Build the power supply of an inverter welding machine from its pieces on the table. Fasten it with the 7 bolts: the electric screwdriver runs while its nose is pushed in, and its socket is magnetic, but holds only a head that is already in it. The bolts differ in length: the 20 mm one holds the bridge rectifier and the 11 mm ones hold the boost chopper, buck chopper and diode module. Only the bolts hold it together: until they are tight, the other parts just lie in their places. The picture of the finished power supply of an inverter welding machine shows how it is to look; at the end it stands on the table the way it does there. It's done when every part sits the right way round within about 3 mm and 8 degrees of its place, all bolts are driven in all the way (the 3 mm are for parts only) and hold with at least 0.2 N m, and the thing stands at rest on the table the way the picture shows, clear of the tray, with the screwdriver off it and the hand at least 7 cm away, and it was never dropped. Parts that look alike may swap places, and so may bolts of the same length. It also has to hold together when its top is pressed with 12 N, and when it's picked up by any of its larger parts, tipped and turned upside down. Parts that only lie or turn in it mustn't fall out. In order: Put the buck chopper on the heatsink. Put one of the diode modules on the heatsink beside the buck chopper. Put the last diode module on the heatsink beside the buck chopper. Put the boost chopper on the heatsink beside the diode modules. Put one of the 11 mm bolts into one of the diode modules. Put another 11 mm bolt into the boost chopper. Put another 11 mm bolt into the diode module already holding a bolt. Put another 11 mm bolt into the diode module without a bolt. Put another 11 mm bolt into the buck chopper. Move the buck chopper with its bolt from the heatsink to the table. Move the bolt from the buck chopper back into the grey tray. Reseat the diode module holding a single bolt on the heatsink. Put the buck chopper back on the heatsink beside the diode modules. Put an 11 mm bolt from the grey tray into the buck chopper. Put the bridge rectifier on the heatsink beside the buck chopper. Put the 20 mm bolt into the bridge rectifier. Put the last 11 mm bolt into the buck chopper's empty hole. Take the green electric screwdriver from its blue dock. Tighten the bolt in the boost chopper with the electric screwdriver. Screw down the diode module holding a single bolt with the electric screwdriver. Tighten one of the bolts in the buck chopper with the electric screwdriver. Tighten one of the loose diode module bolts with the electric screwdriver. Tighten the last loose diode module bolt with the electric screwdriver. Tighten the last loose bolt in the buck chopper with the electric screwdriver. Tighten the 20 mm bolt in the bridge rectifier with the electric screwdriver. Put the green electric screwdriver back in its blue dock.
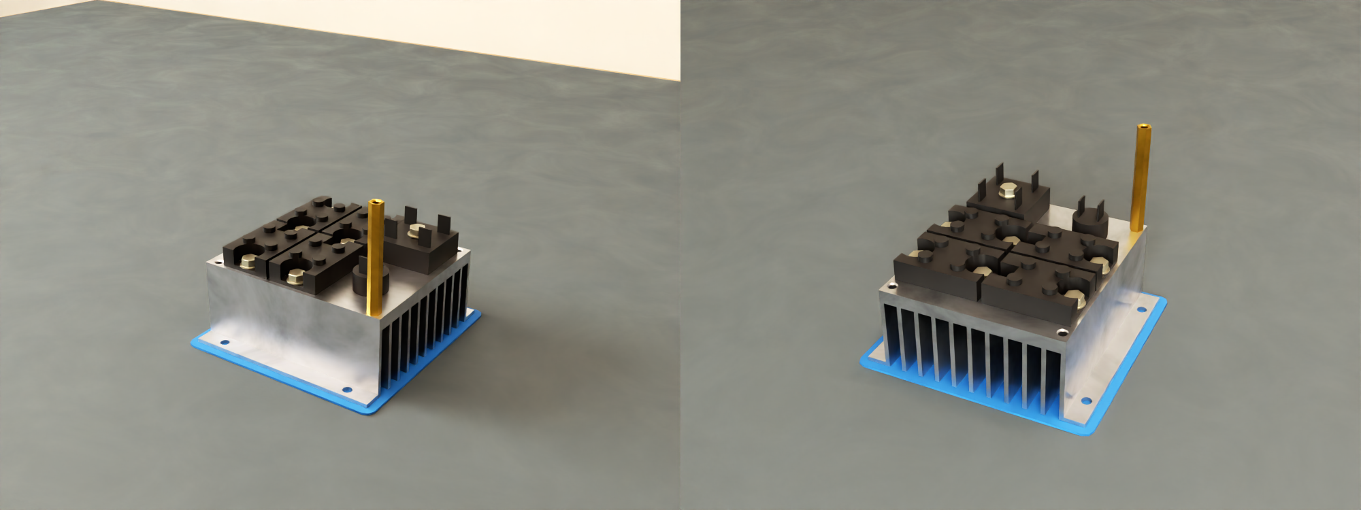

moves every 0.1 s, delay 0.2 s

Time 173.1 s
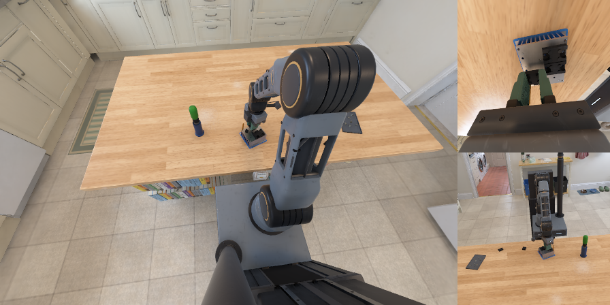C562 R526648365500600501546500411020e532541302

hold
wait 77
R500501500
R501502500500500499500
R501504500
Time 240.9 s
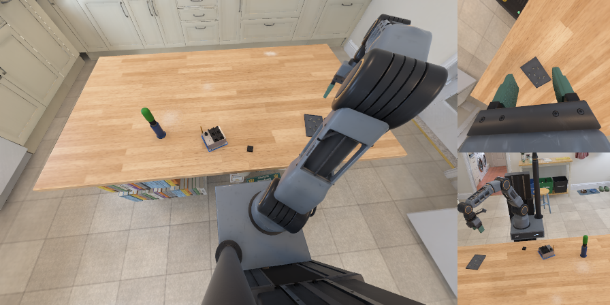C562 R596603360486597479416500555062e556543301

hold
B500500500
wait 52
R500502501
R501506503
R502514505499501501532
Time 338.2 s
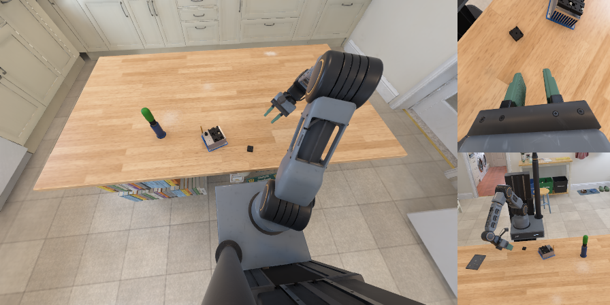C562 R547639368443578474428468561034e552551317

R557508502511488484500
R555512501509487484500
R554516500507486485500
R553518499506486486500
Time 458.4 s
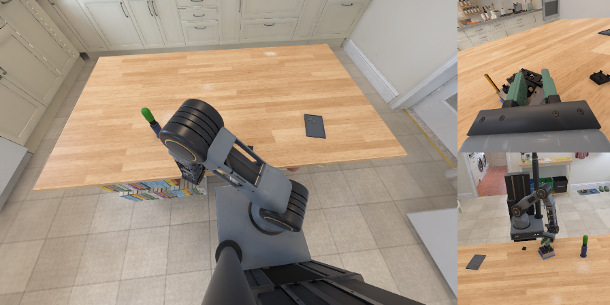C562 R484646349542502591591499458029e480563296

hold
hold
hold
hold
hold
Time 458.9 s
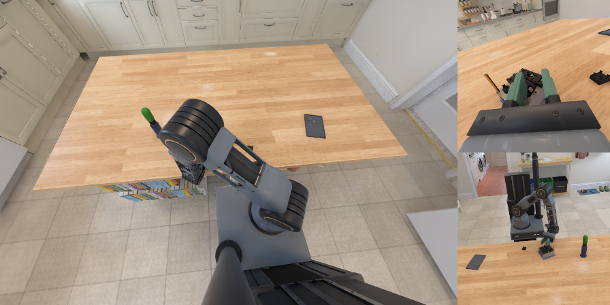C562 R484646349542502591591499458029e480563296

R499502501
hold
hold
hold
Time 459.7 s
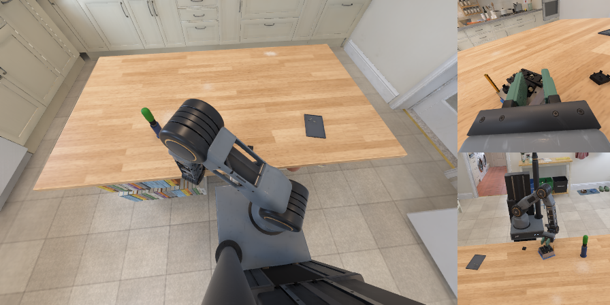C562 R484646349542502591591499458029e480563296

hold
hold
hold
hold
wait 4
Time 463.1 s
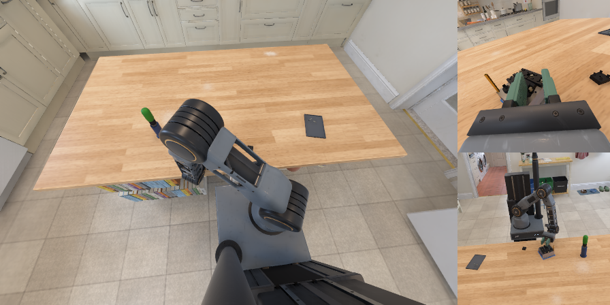C562 R484646349542503591591499458029e480563296

hold
hold
hold
hold
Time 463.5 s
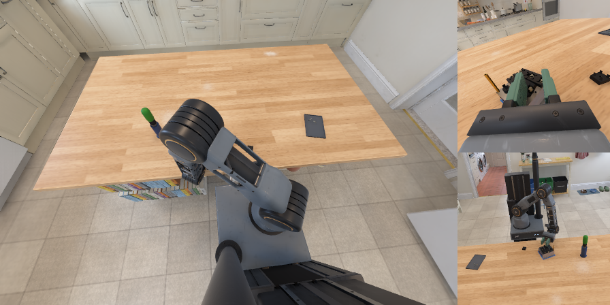C562 R484646349542503591591499458029e480563296

hold
hold
hold
hold
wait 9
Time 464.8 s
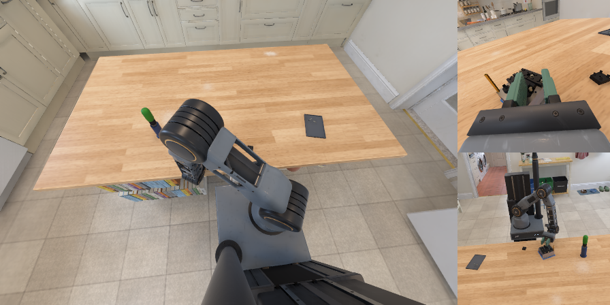C562 R484646349542503591591499458029e480563296

hold
hold
hold
hold
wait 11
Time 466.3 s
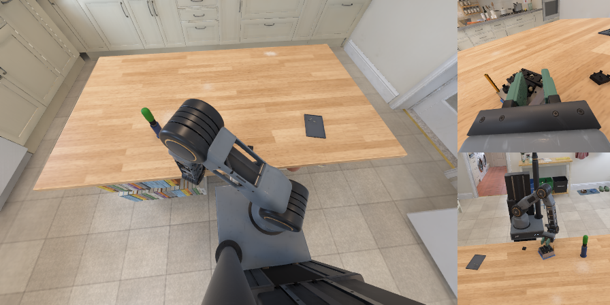C562 R484646349542503591591499458029e480563296

hold
hold
hold
hold
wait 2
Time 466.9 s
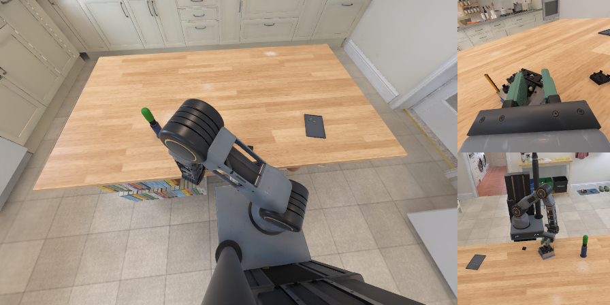C562 R484646349542503591591499458029e480563296

hold
hold
hold
hold
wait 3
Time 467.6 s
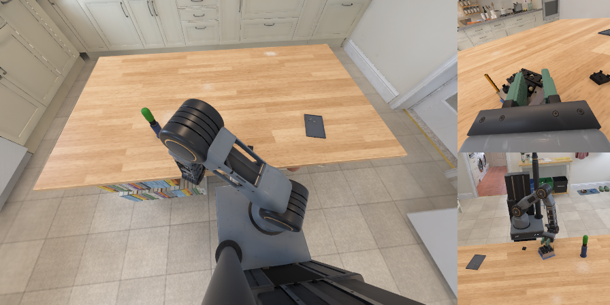C562 R484646349542503591591499458029e480563296

hold
hold
hold
hold
hold
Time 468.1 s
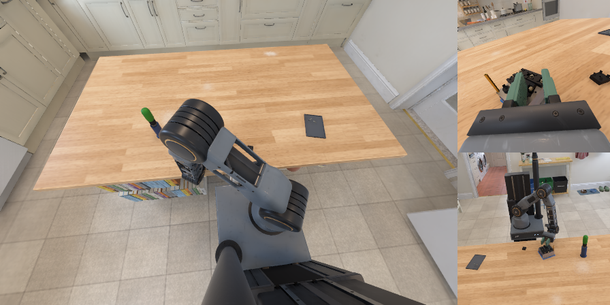C562 R484646349542503591591499458029e480563296

hold
hold
hold
hold
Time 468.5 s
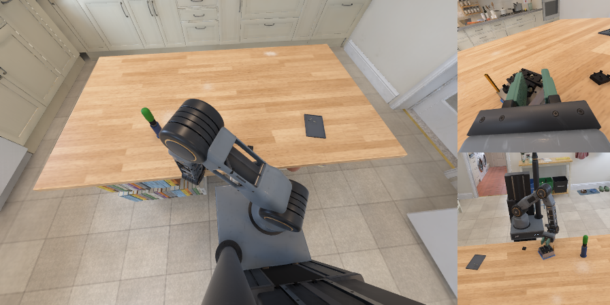C562 R484646349542503591591499458029e480563296

hold
hold
hold
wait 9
R500501501
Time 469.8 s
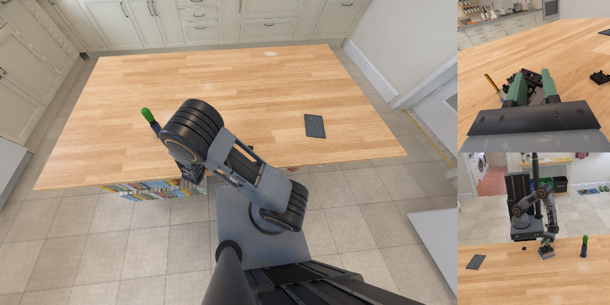C562 R484646349542503591591499458029e480563296

R501501500
hold
R501501500500500500500
R501500499
hold
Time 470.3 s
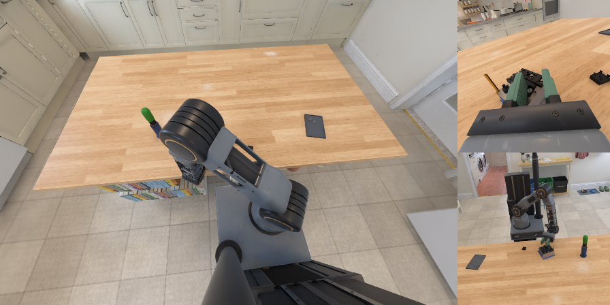C562 R484646349542503591591499458030e480562295

R501499500
R500498500
R500498500
R500498500
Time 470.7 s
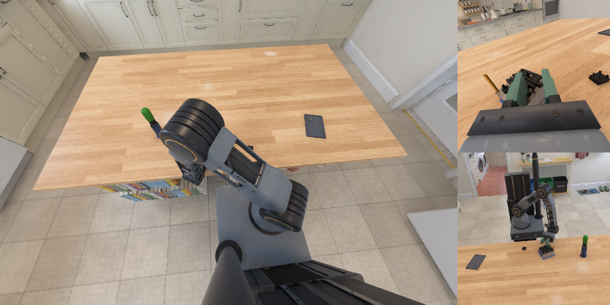C562 R485646349542503591591499458030e481562295

R500497500
R500496500
R500495500
R500494500
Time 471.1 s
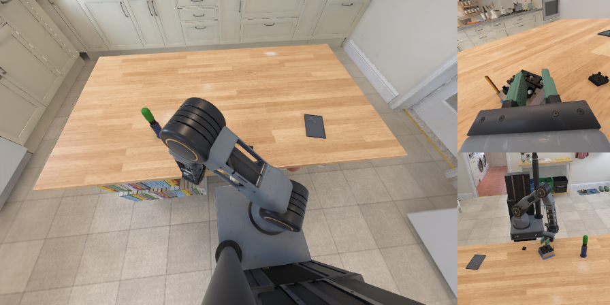C562 R484645349542503591591499458030e481561295

R500493500
R500494500
R500496500
hold
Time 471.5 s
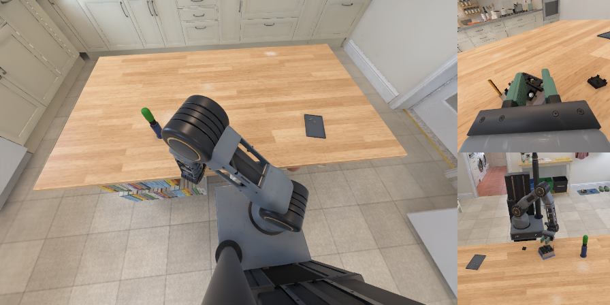C562 R484642349542503591591499458030e483559294

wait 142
R500500500500500500540
R500500500500500500540
R501500500500500500540
R501500500500500500540
R500500500500500500540
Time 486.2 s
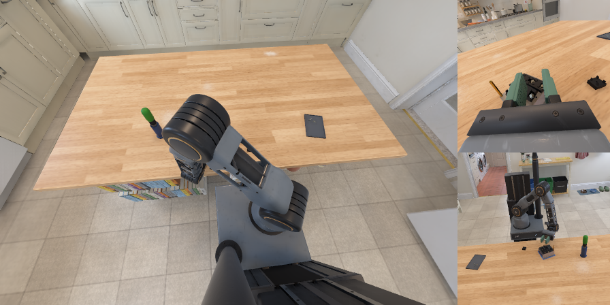C562 R484642349542503591591499458030e483559294

R500500500500500500540
R500500500500500500533
hold
hold
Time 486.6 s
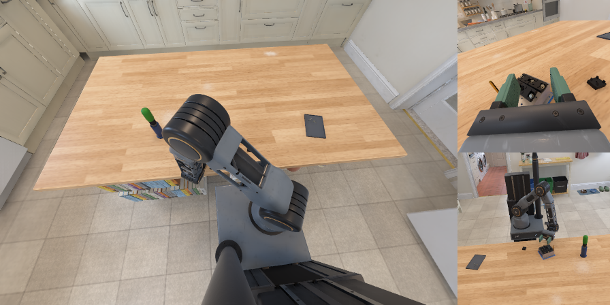C562 R484642349542503591591499458060e483559294

hold
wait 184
R500498500
R500497501499502501500
R501497501497505503500
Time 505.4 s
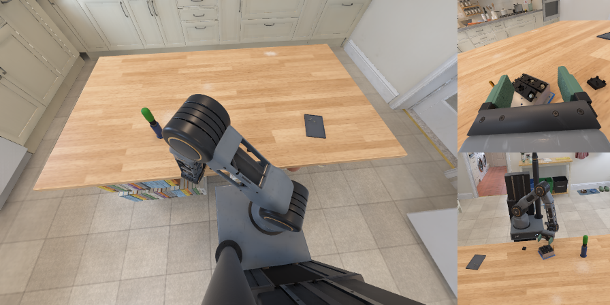C562 R484642349542503591591499458080e483559294

R501497502495509506500
R502498503493514509500
R502500505490519512500
R502502505487521516500
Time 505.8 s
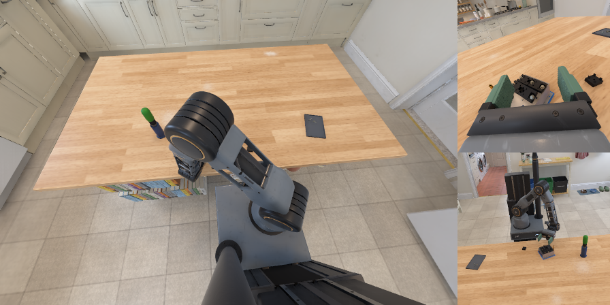C562 R485641349548508587588501452080e486556293

R501504504485522519500
R501505503484522521500
R500505503484521523500
R499504503485520524500
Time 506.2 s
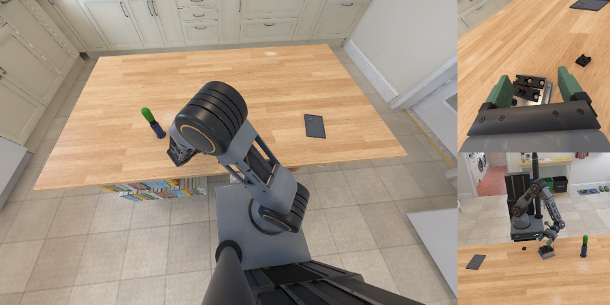C562 R485641351566535566568508427080e491552295

R498504503486519524500
R496504503487518525500
R496504503488517525500
R496503503490516525500
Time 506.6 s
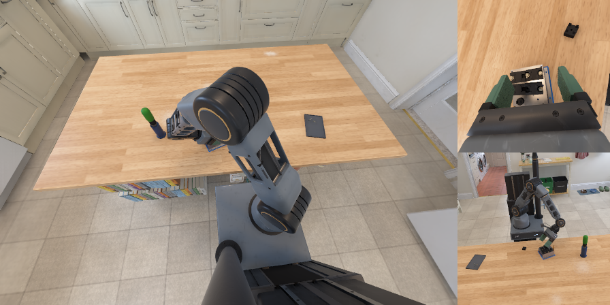C562 R485643352563570534540508409080e500548298

R495503504491515524500
R496502504493513520500
R497501504495511516500
R498500503497508511500
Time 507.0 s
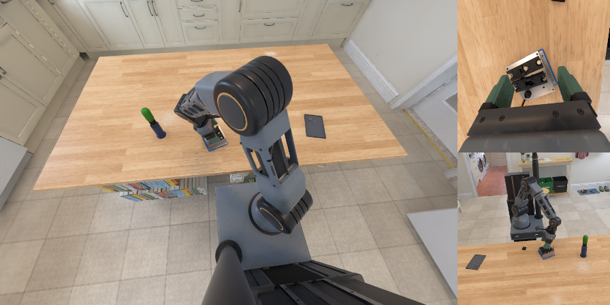C562 R483645353538592509515504401080e508545301

R499500502499505507500
hold
R500500500500500501500
hold
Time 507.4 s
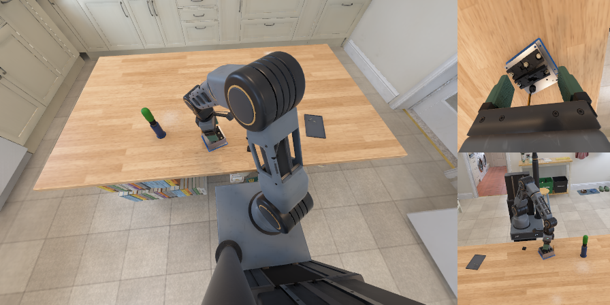C562 R481645355521598501502500400080e511544301

hold
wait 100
R500500500500501500500
R500500499501504500500
R500500499503509499470
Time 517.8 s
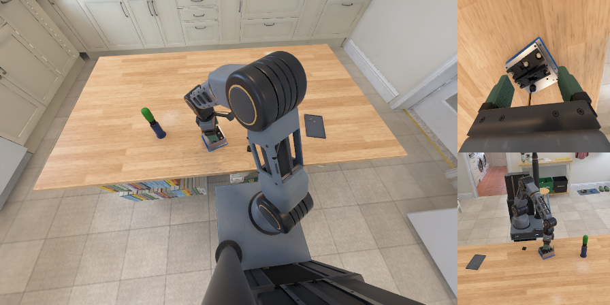C562 R481645355520598501502500400080e512544301

R499500498505516498500
R498500497507523498500
R497499496510528498500
R497498495512532499500
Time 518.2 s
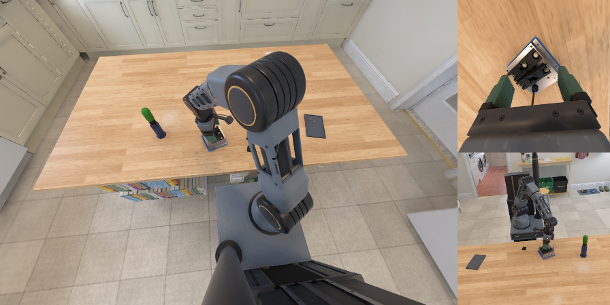C562 R481645354522597502484506401080e511544301

R497498496513534499500
R497499496513534499500
R497500496513532500500
R498501497512529501500
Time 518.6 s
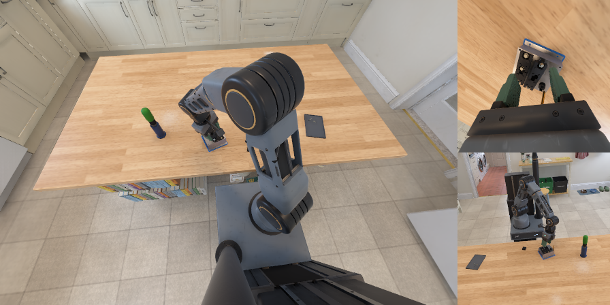C562 R480645352527596507441522422050e510544299

R498502497510524501500
R499504498508518500500
R499504499505511500500
R499503500502505500500
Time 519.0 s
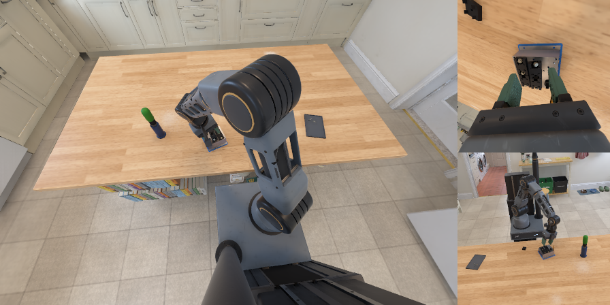C562 R479645351530595511416532455050e509544298

hold
hold
R501500500
hold
hold
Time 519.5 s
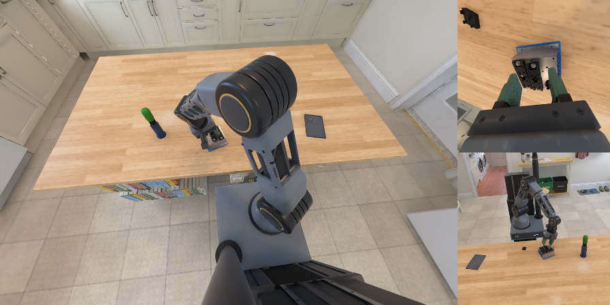C562 R478647351531594512413533463050e508544299

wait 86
R500500500500500500482
R500501500
R501502501
R501504501
R501505501
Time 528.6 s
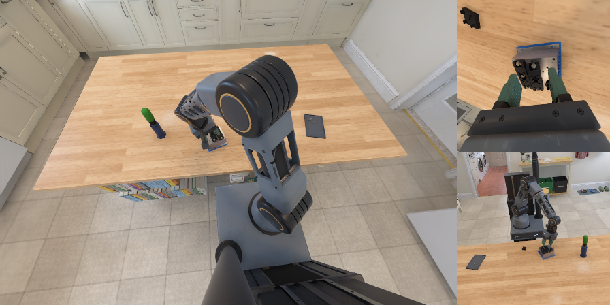C562 R479647351531594512414533462046e508544299

R501505501
R502504501
R502504500
R502504500
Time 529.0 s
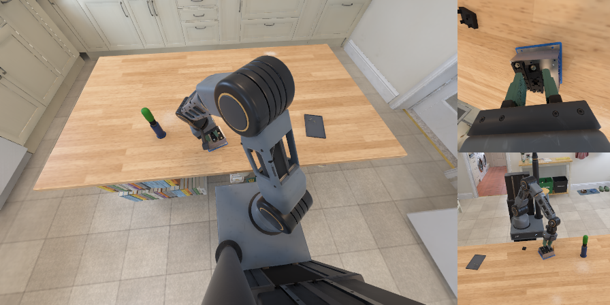C562 R479649351531594512414533462032e507545300

R501504500
R501504501
R501503501
R501503500
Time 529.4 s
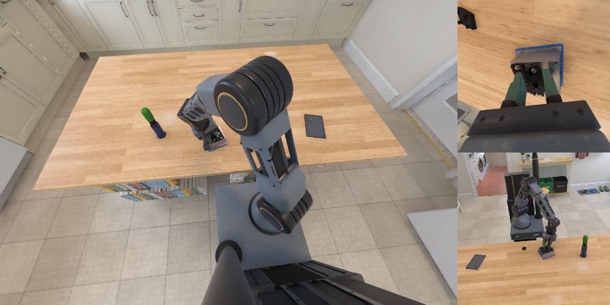C562 R480650351531594512414533462032e507546300

R501503500
R501503500
hold
hold
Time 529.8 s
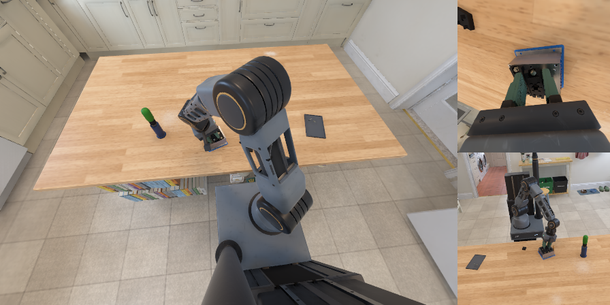C562 R480652351531594512414533462032e506546301

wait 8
R500500500500500500468
hold
hold
hold
hold
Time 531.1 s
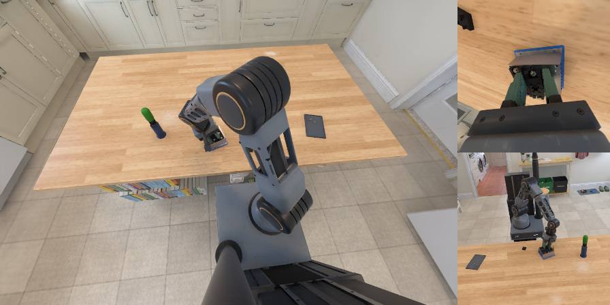C562 R480652351531594512414533462029e506546301

hold
hold
hold
hold
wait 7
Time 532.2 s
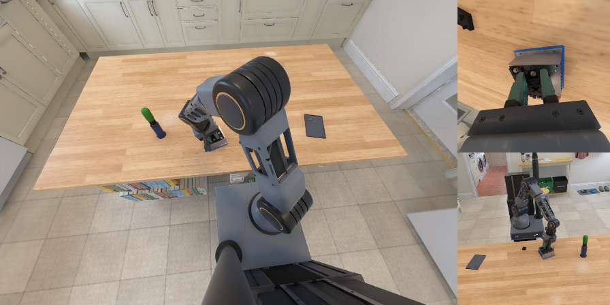C562 R480652351531594512414533462025e506546301

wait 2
R501500499
R501499499
R501498499
R500496499
R500494499
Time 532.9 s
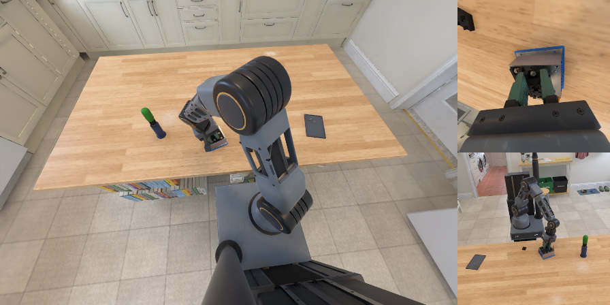C562 R481652351531594512414533462025e507546301

R500493499
R500492499
R500491500
R500491500
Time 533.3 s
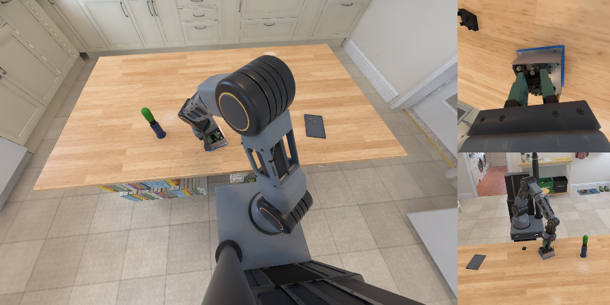C562 R481649351531594512414533462025e508545300

R500493500
R500495500
R500497500
hold
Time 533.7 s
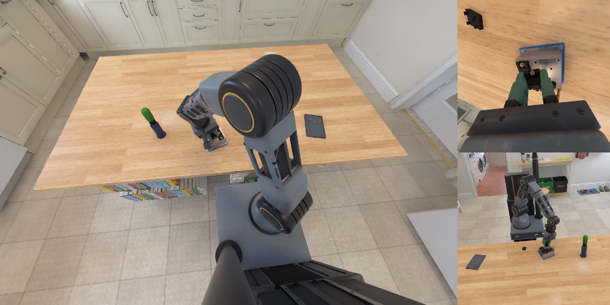C562 R481646351531594512414533462025e509544298

hold
hold
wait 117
R500498500
R502496500
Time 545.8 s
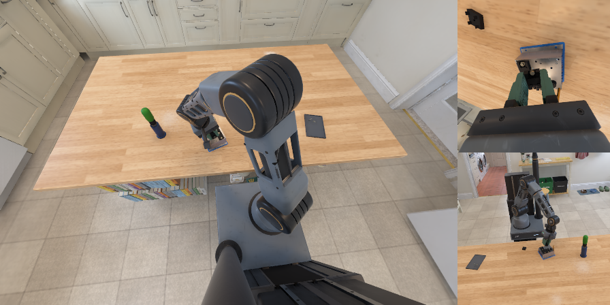C562 R481646351531594512414533462025e509544298

R505494502499498501500
R509492504498497501500
R515490507497495502500
R521490509496493503500
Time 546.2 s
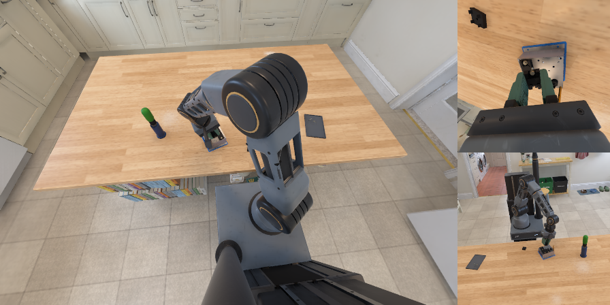C562 R482644351530595512414532461025e510543297

R529491511495492504500
R534492513495491504500
R535494514495490504500
R535496515495489504500
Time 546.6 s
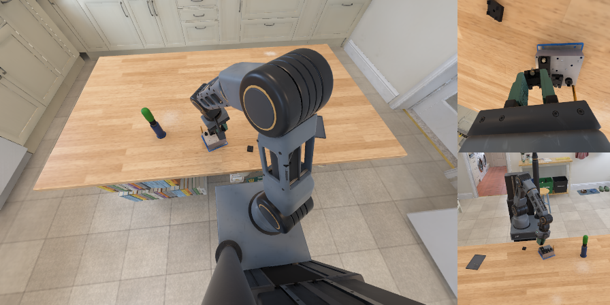C562 R492640355524597509417525450025e517540296

R535498515496489504500
R535499515497489504500
R535499515498489504500
R534501515498489504500
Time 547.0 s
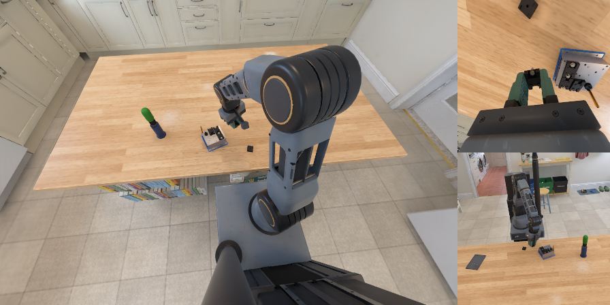C562 R507638362516598505425516436025e524539296

R534504514498489504500
R532508513498488504500
R531514513498487503500
R529519513497486503500
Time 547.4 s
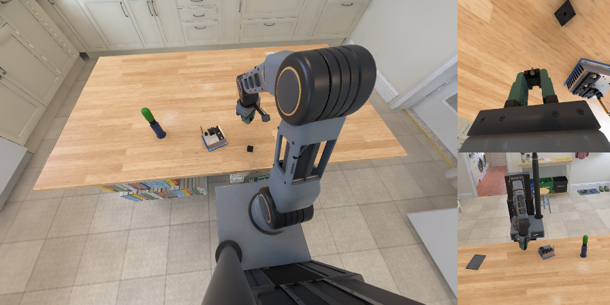C562 R522639368509599505436509424025e529539298

R527523512497485503500
R524525509497486503500
R520525507497487503500
R515523506498490502500
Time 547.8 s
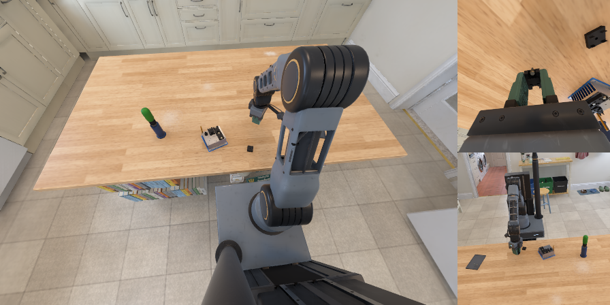C562 R534648373503600502453503412025e534543306

R511519505499493502500
R507514502500495501500
R503509501
R501505501
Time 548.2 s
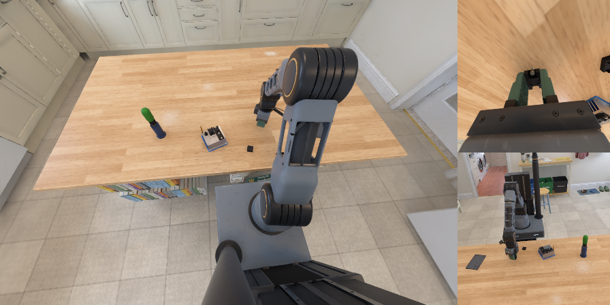C562 R540657376500600499465499406025e537548315

R500504500
hold
R500501500
R500501500
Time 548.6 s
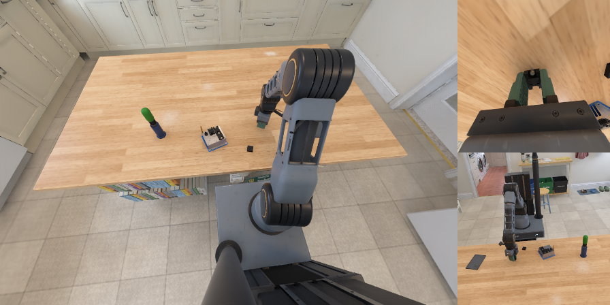C562 R541660376500600499466499406025e538549317

hold
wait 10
R500501500
R500502500
R500503500
